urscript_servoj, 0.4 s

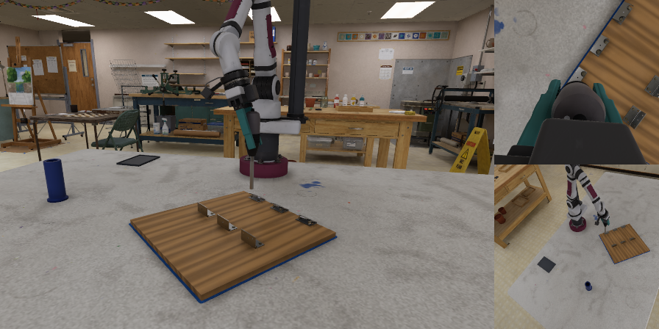R joints 12 10 130 14 52 -127, 291 18 158, 6 33 -94, 99 -17 0, 38. Camera 1015 151 295, -95 -20 -26, -21 98 2
servoj([0.2163, 0.1666, 2.2708, 0.2464, 0.9117, -2.2230])
rq_move(134)

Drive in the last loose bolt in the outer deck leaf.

servoj([0.2187, 0.1595, 2.2786, 0.2445, 0.9133, -2.2251])
rq_move(166)
